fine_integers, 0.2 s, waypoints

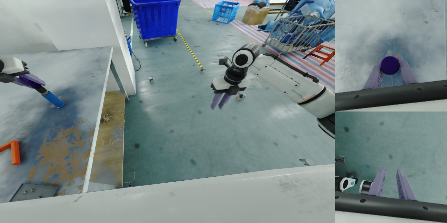R 472 -295 79, 0 0 -100, 3 -100 0, 30. L 645 594 157, 47 17 -87, 34 -94 0, 37. Base. Head -6 54. Camera 143 -8 524, 59 -6 -81, -10 -99 0
47206,-29469,7946,-31385,-507,-31,3041,64453,59367,15651,-29103,-5057,-7820,3740,0,0,0,-1049,9418

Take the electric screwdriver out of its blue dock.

47220,-29493,7920,-31384,-508,-31,3041,64443,59263,15848,-29119,-5053,-7842,101,-1,-1,1,-1051,9417
